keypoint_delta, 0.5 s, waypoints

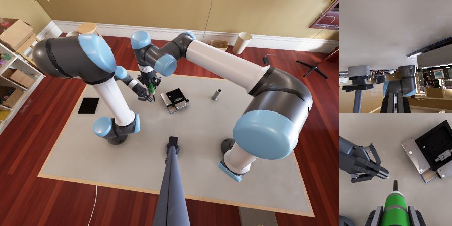R -109 551 436, 0 100 2, 99 0 -12, 31. L -150 752 463, 75 33 -58, 63 -10 77, 2. Camera 842, 0 91 42, 100 0 0

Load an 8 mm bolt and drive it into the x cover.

R500499500531500496470500504 L519501487500494498507490503
